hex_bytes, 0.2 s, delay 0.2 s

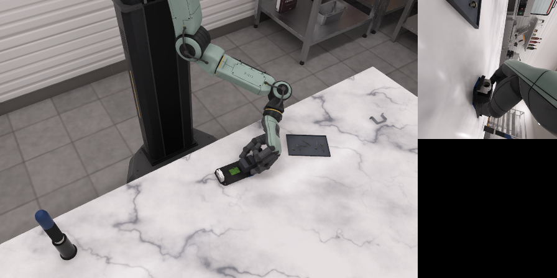R 141 968 713, -74 55 -38, 44 -2 -90, 32, tips 19 21 148, 20 91 150, 8 52 87, -13 49 78. Camera 996, 0 76 65, 100 0 0

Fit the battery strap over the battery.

7F28067E8800800800B8F800800800800800800800800800800800800
